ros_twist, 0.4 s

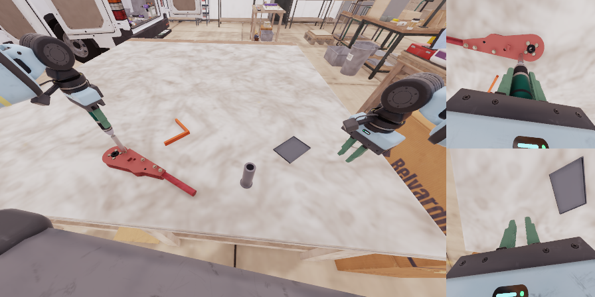R 553 -319 153, 0 1 -100, 85 53 0, 19. L 524 487 194, -1 0 -100, 36 93 0, 30. Base. Head 10 49. Camera 201 14 519, 64 11 -76, 17 -98 0

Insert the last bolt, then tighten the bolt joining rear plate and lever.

right_twist: {linear: {x: 0.000, y: 0.000, z: 0.000}, angular: {x: 0.00, y: 0.00, z: 0.00}}
right_gripper: {position: 0.019}
left_twist: {linear: {x: 0.002, y: 0.002, z: -0.028}, angular: {x: 0.00, y: 0.00, z: 0.00}}
left_gripper: {position: 0.000}
cmd_vel: {linear: {x: 0.000, y: 0.000}, angular: {z: 0.000}}
head: {pan: 0.00, tilt: 0.00}
